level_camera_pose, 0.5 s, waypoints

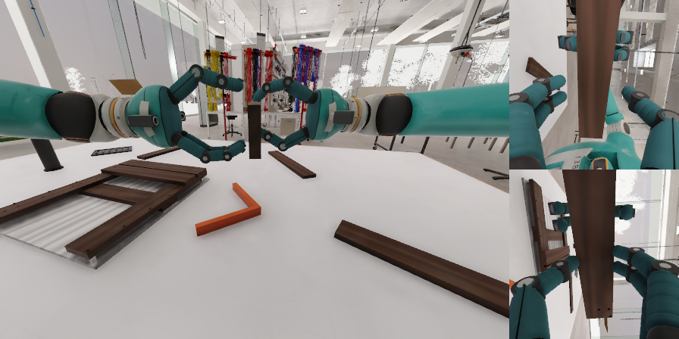R 10 25 320, -100 0 0, 0 -100 0, 40, tips 0 -27 144, 12 30 146, -12 30 146. L -31 24 268, 100 0 0, 0 -100 -1, 71, tips 0 45 146, 12 -44 146, -12 -44 147. Base. Head 0 22. Camera 224, 0 37 93, 100 0 0
R503506330400500500500400500040t500500500i500500500m500500500 L492506317600500500500400499071t500500500i500500500m500500500 B500500500 E500500

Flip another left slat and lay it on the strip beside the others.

R503506330400500499500400500025t500528489i500476493m500475493 L498506317600499500499400498046t500483498i500513499m500513499
